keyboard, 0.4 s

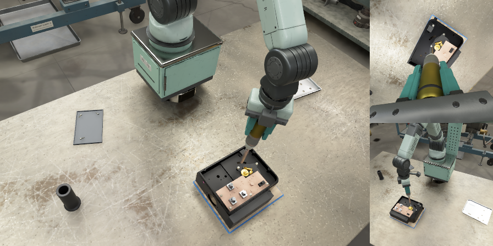R 228 561 409, 0 100 0, 96 0 -27, 33. Camera 829, 6 80 60, 100 -8 0

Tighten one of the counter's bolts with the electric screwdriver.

> f25 x10
